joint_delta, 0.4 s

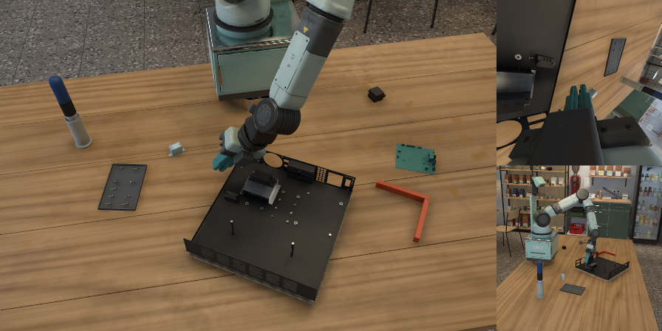R joints -30 58 -36 116 -8 29 13, 372 -146 101, -21 -57 -80, 5 -82 57, 6. Camera 1050 -164 892, -64 8 -76, 15 99 -2

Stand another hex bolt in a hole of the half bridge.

R543459646413433627283498
